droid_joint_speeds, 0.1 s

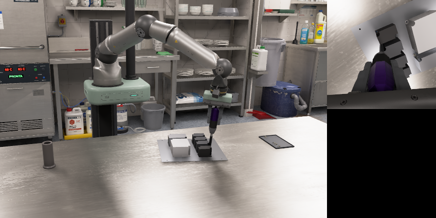R joints -17 63 31 64 -28 67 -102, 585 343 154, -10 -5 -99, -50 -86 9, 31. Torso joints 583. Base. Camera 1755 -285 595, -90 31 -29, 32 95 2

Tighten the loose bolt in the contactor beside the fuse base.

[0.07, 0.01, 0.12, 0.01, -0.08, 0.04, -0.54, 0.81, 0.000, 0.000, 0.000, 0.00]
